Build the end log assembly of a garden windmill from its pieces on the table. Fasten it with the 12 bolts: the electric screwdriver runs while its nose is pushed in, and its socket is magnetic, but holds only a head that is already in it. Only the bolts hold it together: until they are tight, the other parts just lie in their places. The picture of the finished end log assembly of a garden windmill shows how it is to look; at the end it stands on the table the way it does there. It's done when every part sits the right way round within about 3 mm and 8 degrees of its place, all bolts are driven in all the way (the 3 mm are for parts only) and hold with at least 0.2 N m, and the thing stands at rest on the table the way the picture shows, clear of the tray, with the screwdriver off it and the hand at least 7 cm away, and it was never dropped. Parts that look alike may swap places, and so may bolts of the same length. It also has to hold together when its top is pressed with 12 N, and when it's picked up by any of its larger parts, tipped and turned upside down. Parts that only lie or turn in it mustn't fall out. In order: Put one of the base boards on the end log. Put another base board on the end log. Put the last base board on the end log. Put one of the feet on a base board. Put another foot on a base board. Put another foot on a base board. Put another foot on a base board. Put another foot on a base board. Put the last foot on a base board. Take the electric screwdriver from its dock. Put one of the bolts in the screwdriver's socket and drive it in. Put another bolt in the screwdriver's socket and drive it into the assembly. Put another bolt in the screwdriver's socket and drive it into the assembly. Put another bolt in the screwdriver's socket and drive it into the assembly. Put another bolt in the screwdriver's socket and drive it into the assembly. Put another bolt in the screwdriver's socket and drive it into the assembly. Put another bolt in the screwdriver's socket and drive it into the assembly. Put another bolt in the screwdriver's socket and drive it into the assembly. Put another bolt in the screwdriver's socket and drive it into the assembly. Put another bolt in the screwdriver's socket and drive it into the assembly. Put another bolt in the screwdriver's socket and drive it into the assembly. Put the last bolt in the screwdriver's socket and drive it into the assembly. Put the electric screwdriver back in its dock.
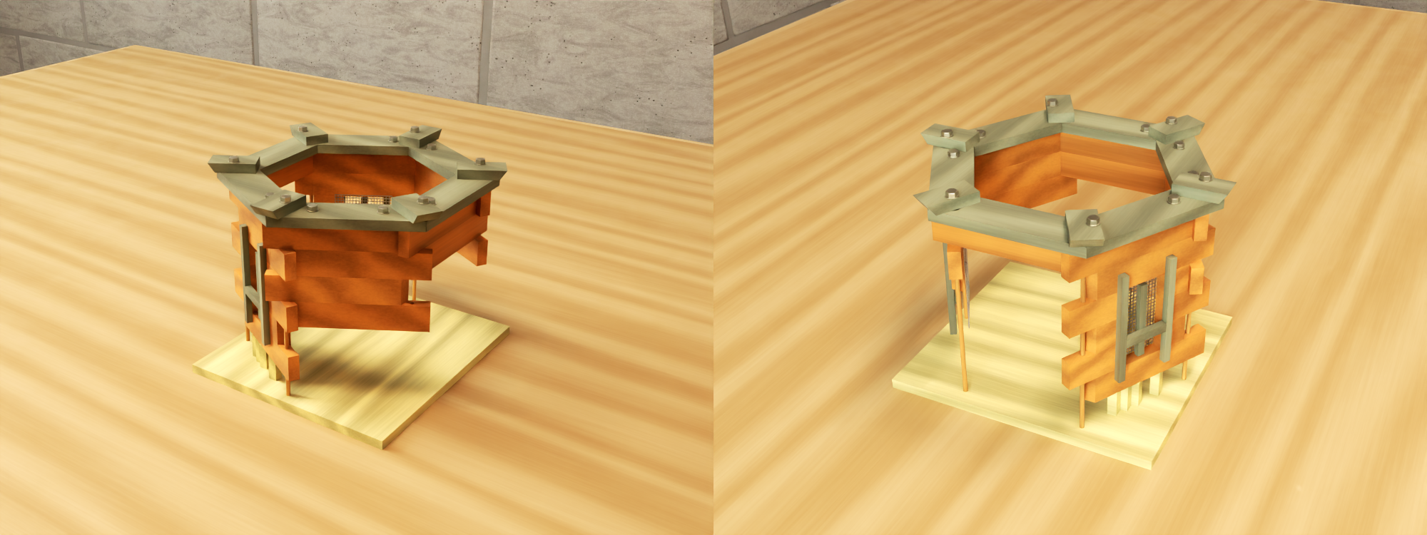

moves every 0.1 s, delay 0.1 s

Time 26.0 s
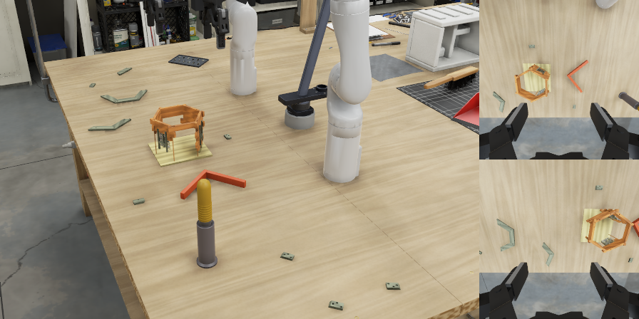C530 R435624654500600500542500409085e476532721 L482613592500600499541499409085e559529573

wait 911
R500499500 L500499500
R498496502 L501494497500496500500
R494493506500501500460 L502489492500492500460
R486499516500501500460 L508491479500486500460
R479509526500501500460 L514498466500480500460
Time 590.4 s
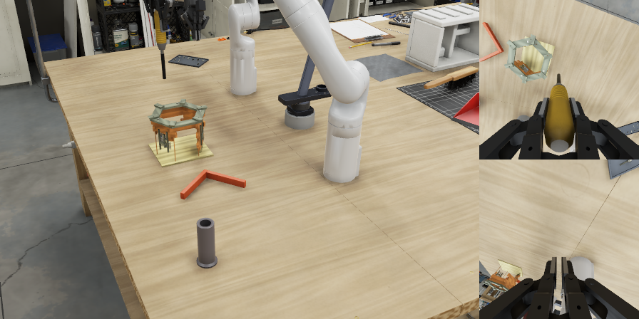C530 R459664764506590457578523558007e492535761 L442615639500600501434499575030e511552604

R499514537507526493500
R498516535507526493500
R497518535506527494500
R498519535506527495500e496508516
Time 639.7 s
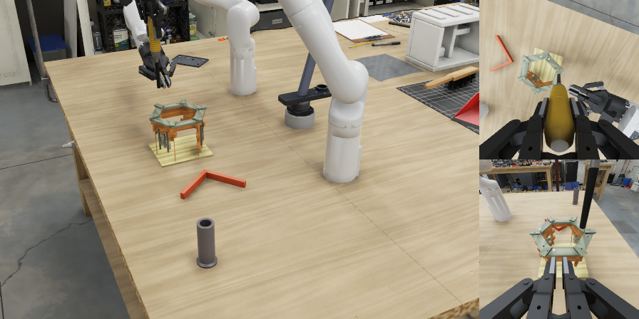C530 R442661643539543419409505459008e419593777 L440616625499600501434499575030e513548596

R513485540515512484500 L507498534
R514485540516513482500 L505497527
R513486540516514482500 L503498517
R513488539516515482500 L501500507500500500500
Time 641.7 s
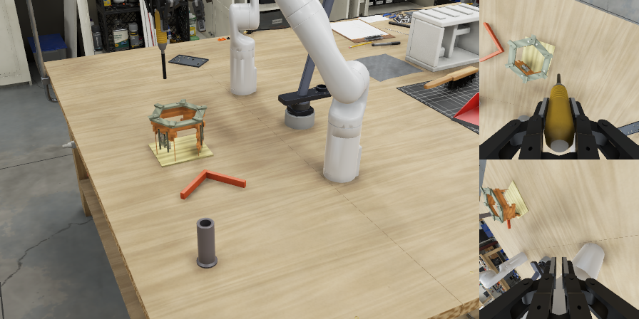C530 R467645733517580443512556582008e503530745 L442615639499600501434499575030e512551604

R500507546511524488500
R499509546510524489500
R498510546510524490500
R497512544510524490500
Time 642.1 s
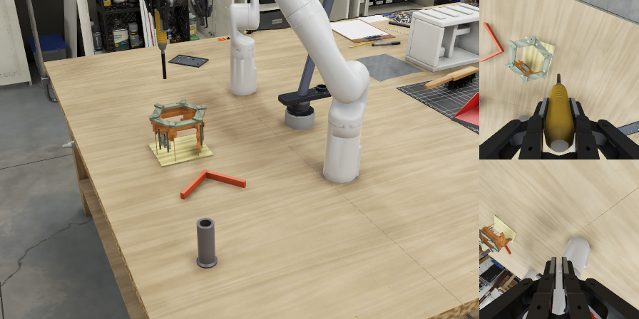C530 R467648752512585449549539578008e504531750 L442615639499600501434499575030e512551604

R495514543509525490500
R494516541508525491500
R493517539508525492500
R491520538508526492500e496507520
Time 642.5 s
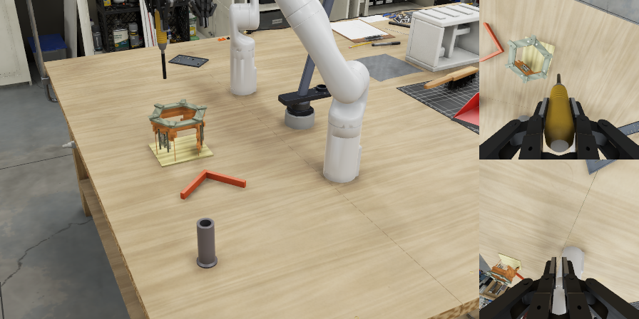C530 R466654769507590456579522557008e502533758 L442615639499600501434499575030e512551604

R490523538508526493500
R489524536507526493500
R487524535507527494500
R486526534506527495500
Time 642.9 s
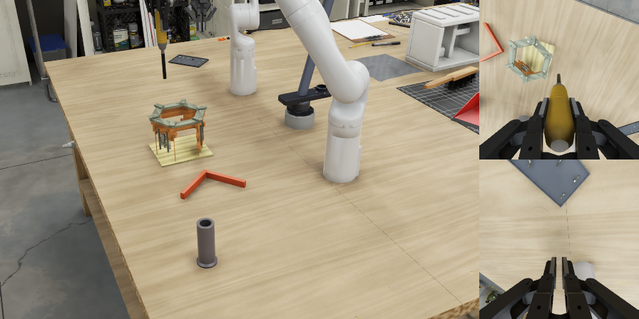C530 R461663785501593464597509524008e500537768 L442615639499600501434499575030e512551604

R485529532506527495500
R484532531505527495500
R484534529505525496500e487515524
R485536525504522498500
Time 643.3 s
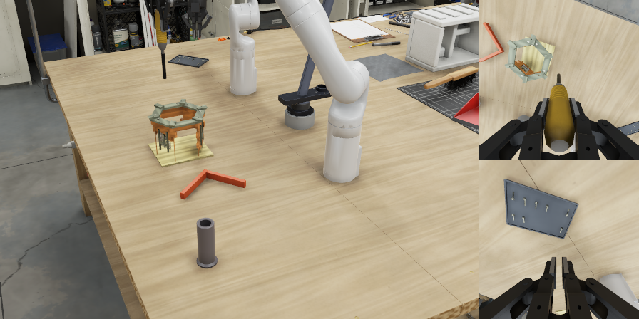C530 R455676798495596471599501484008e494542778 L442615639499600501434499575030e512551604

R486535521503516499500
R489533515502509499500
R491528509502504500500
R496520504
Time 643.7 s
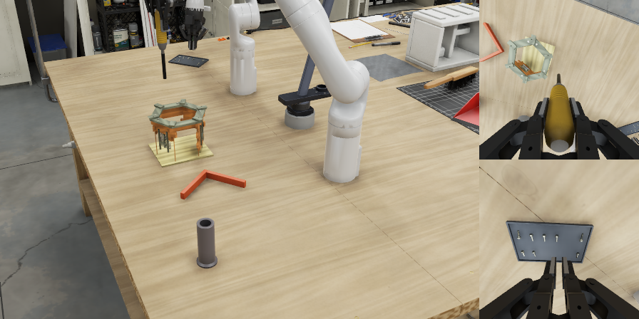C530 R450689806491596475594499465008e488550789 L442615639499600501434499575030e512551604

R499512501
hold
hold
hold
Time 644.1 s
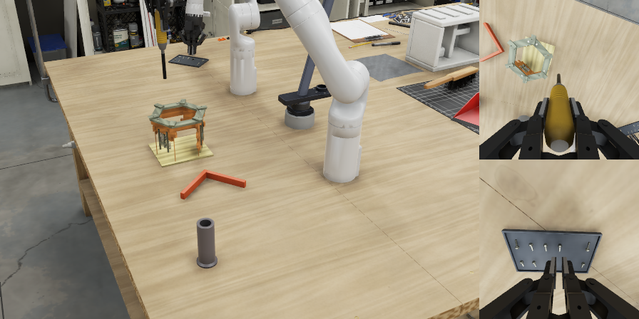C530 R449695807491597476593500464008e486553792 L442615639499600501434499575030e512551604

R500500500
hold
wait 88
R500503499500501500500
R500506499
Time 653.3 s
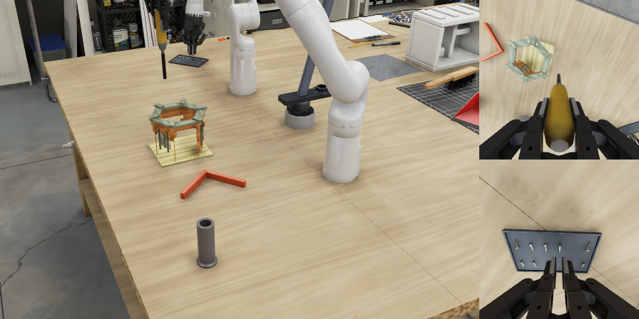C530 R449695807491597476593500464008e486553792 L442615639499600501434499575030e512551604

R500511499499502499500
R500512499499503499500
R500511499500502500500
R499507501
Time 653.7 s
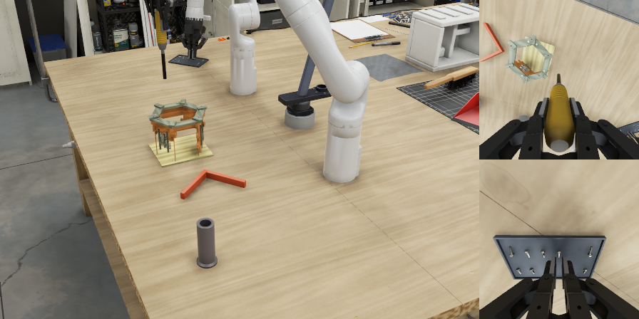C530 R449699806491597476592499461008e484555795 L442615639499600501434499575030e512551604

hold
R500501500500500500492
R500501500
R500501500
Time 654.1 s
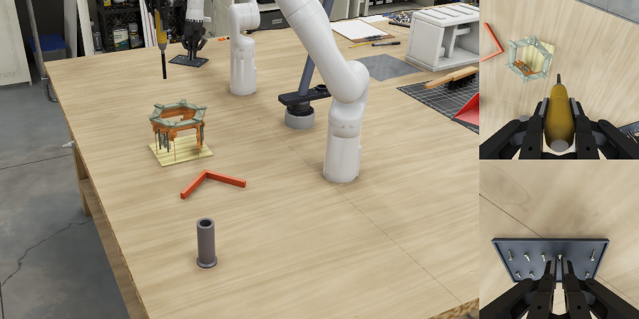C530 R449700807490597476592499461007e484556796 L442615639499600501434499575030e512551604

hold
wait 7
R500496499 L500499500500502500500
R500489499 L500500500500504500500
R502477496500497500500 L500500500500507500500
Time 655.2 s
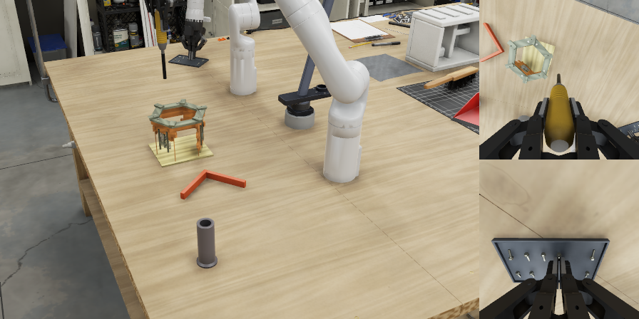C530 R449700806491597476592499461001e484556795 L442615639499600501435499576030e512551604

R506469492499492501500e514482482 L500500500500510500500
R510466487498485502500 L501500500500510500500
R514468481497479502500 L501499500500507500500
R514471476496475503500 L501499500500504500500
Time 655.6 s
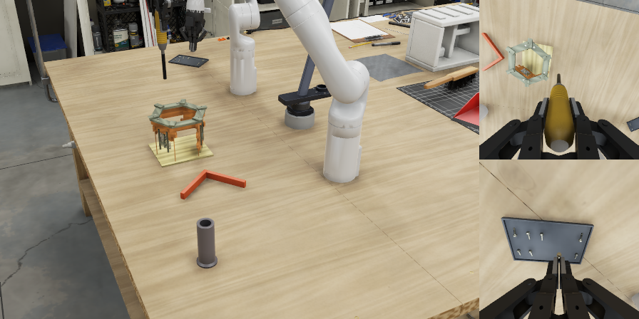C530 R451688803492596474596501472001e489549788 L442615639500600501445499583030e511551604

R514473474495474504500
R515474471494473504500
R515474469495473505500e517489484
R514476467494473506500
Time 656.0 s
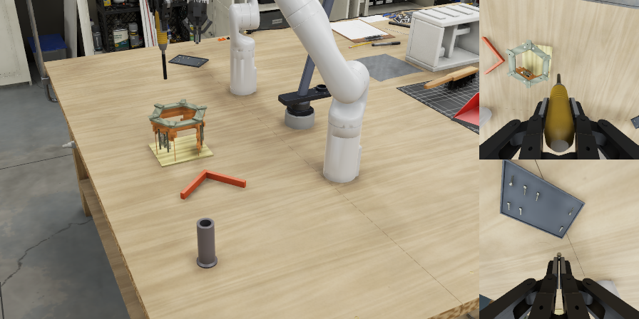C530 R457676793498594467599505509001e495543780 L442615639500600501448499585030e511551603

R512478465493474506500
R510481466493474506500
R509484466493474507500
R506486465492474508500
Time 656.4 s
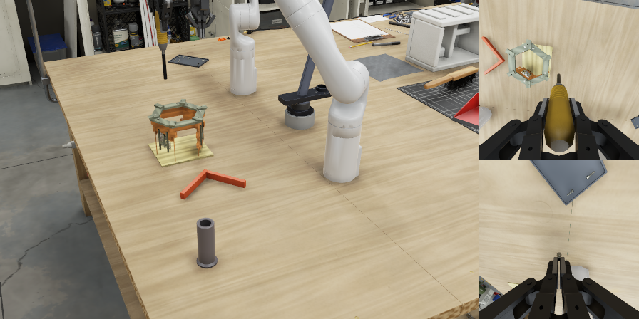C530 R462667778504592460587516546001e500539772 L442615639500600501448499585030e511551603

R504487462491475508500
R503488461491475508500e506497494
R503489460491475509500
R502490460491476510500
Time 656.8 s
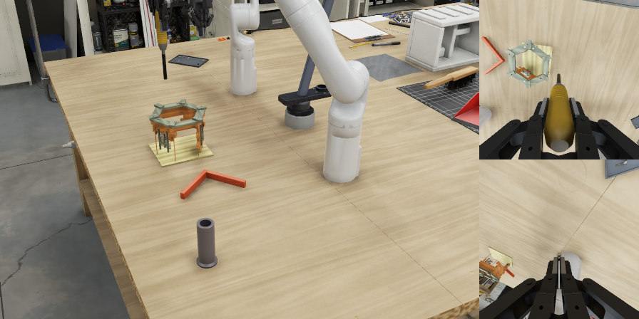C530 R465661763510588453562531572001e503537768 L442615639500600500448499585030e511551603

R500492460490476510500
R499494459490477511500
R499495458489477511500e501503507
R498495459489477512500
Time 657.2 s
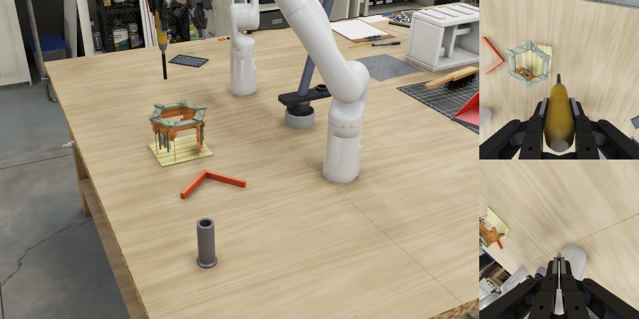C530 R465658746516583446527548583001e503536767 L442615639500600501448499585030e511551603

R495496461489478512500
R492498461488479513500
R491499459488479513500e487515529
R491500459488479513500
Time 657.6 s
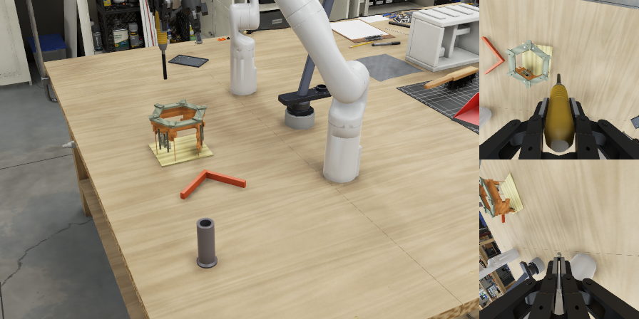C530 R463656729521577440490563577001e501539772 L442615639500600501448499585030e511551603

R491501460487479514500
R490502461486480515500
R489503461486481515500
R488504461487481515500
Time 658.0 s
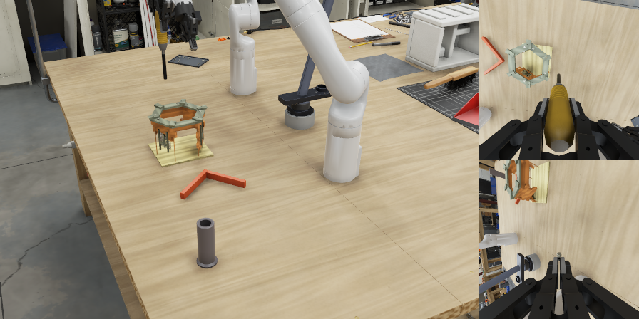C530 R459657711526570434455569556001e491547786 L442615639500600501448499585030e511551603

R487505462486482515500
R486506463486483516500
R486506462485483516500
R486507463485483517500
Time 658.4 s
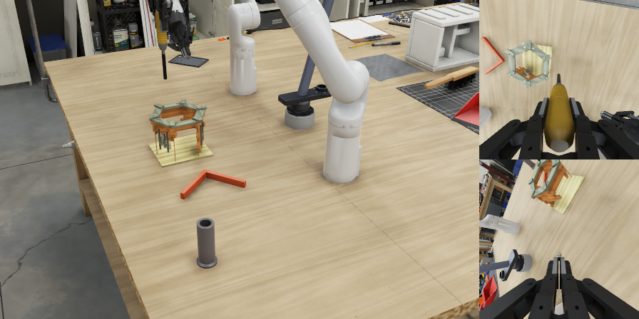C530 R453659695531563429428564526001e472561797 L442615639500600501448499585030e512551603

R485507464485484517500
R484508464485485517500
R484508463485485517500
R484508463484486518500
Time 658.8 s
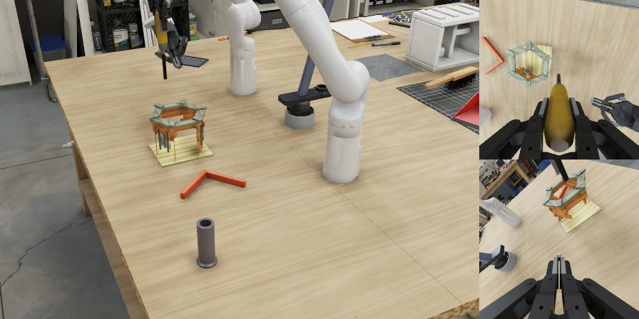C530 R448661681534556425413549497001e451579801 L442615639500600501448499585030e512551603

R484509464484486518500
R483509464485488517500
R484508462486489516500
R487505462488491513500
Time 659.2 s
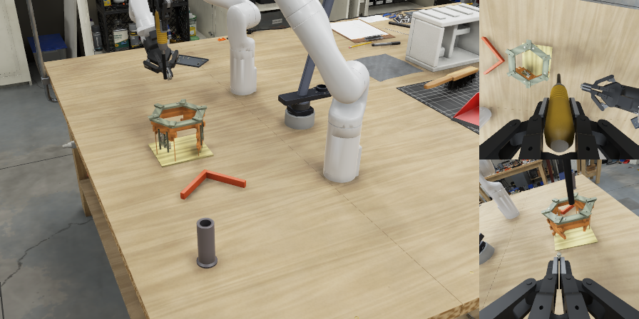C530 R440665664538546420408518466001e432600797 L442615639500600501448499585030e512551603

R491503463492494509500
R498498467496498505500
R507492472
R509491480
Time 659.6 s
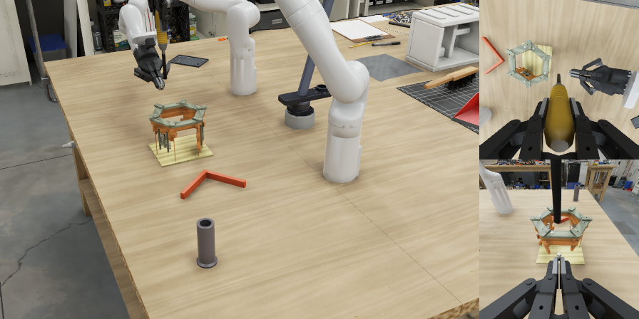C530 R436666648541542419410500456001e419610787 L442615639500600500448499585030e511551603

R506493488
R502496494
hold
hold
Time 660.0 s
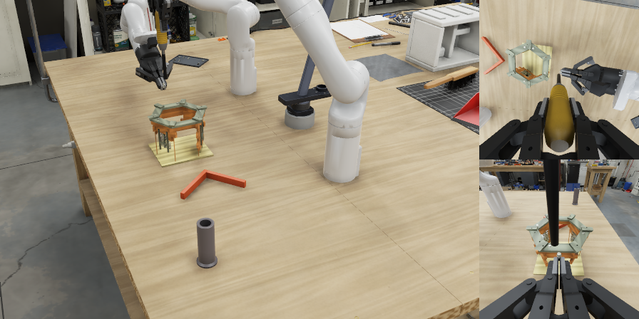C530 R439664642540542418410500456001e417607782 L442615639500600501448499585030e511551603

hold
hold
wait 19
L497502501
L495506502
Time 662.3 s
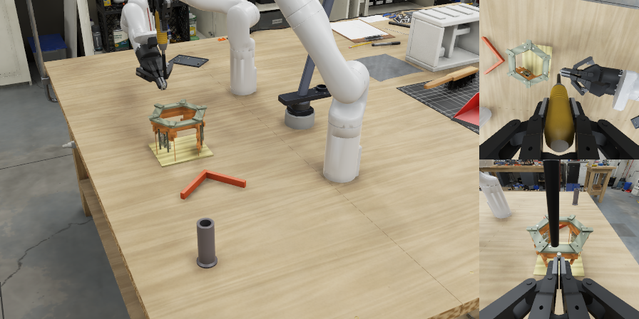C530 R439663642540542418410500456001e417607782 L442615639500600501448499585030e511551603

L496508501
L498507501
hold
hold
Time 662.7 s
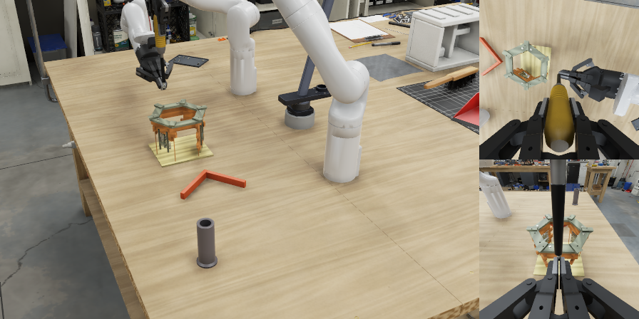C530 R439664642540542418410500456001e417607782 L441618639500600500448500585030e510552604

hold
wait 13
L499499499500500499500
hold
hold
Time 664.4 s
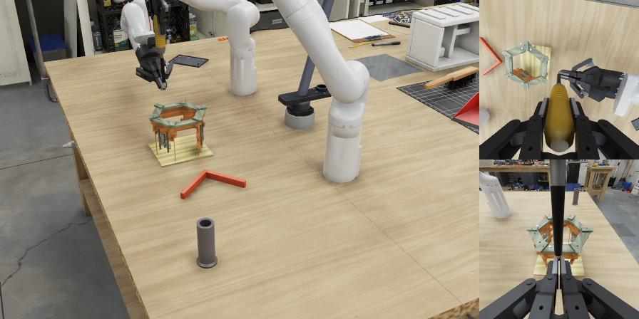C530 R439663642540542418410500456001e417607782 L441618639500600501448500585030e510552604

L500499500
hold
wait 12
L500501500
L501503500
